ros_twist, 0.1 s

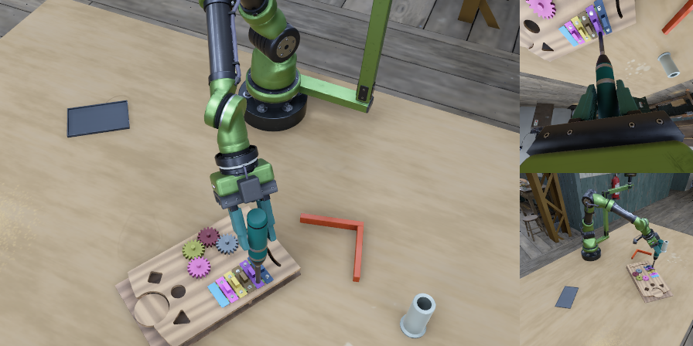R 476 179 195, 39 42 -82, -73 68 0, 37. Camera 936 397 993, -57 -26 -78, -42 91 0

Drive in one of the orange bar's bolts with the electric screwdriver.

twist: {linear: {x: 0.000, y: -0.003, z: 0.002}, angular: {x: -0.02, y: -0.03, z: -0.66}}
gripper: {position: 0.000}
